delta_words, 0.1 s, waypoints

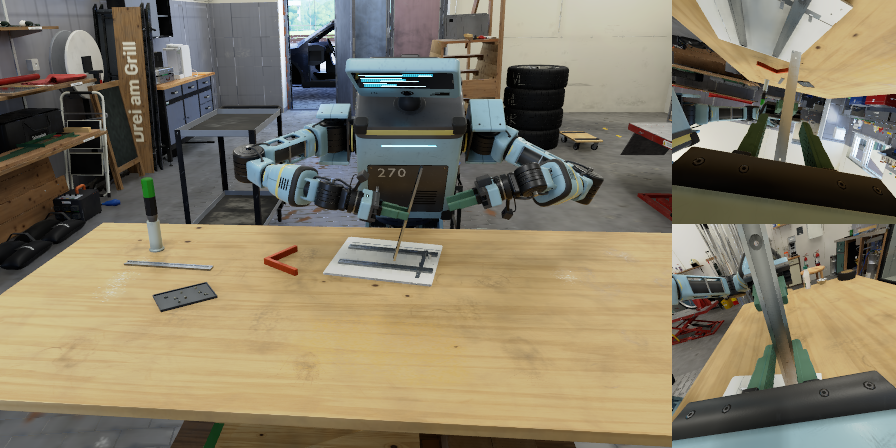R 174 491 1385, 97 24 -9, -10 3 -99, 24. L 304 464 1385, -94 32 9, -10 0 -100, 44. Base. Camera 681, -1 35 94, 100 2 0

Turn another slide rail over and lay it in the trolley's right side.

R left 16 down 23 near 2 tipaway 5 cw 1 tipleft 23 close 14 L right 61 down 33 away 7 tipnear 2 tipright 23 B501499500
